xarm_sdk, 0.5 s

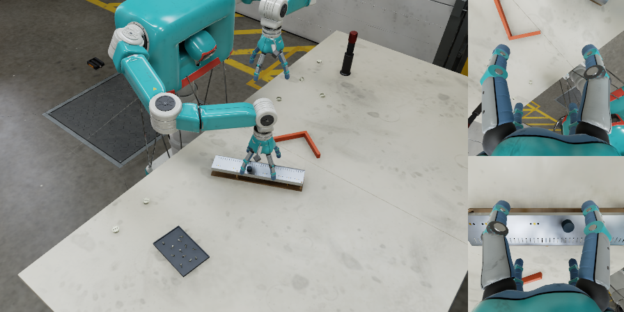R 545 -189 64, -1 0 -100, -94 33 1, 126, tips 0 -73 123, 72 0 123, 0 72 123, -72 0 123. L 419 12 280, 0 0 -100, 0 -100 0, 126, tips 0 73 123, 73 0 123, 0 -73 123, -73 0 123. Base. Camera 1112 -1037 1091, -45 56 -70, 78 63 0
right.set_servo_cartesian([545.0, -188.7, 63.6, 179.6, 0.0, -109.4])
right.set_gripper_position(850)
right.move_thumb(0.0, -72.6, 123.2)
right.move_index(72.4, 0.0, 123.3)
right.move_middle(0.0, 72.4, 123.3)
right.move_ring(-72.4, 0.0, 123.3)
left.set_servo_cartesian([419.0, 11.6, 279.8, -179.9, 0.1, 0.0])
left.set_gripper_position(850)
left.move_thumb(0.0, 72.7, 123.1)
left.move_index(72.8, 0.0, 123.1)
left.move_middle(0.0, -72.8, 123.1)
left.move_ring(-72.8, 0.0, 123.1)
base.move(0.0, 0.0, 0.0)

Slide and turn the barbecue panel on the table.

right.set_servo_cartesian([545.5, -187.9, 34.9, 179.6, 0.0, -109.4])
right.move_index(72.3, 0.0, 123.3)
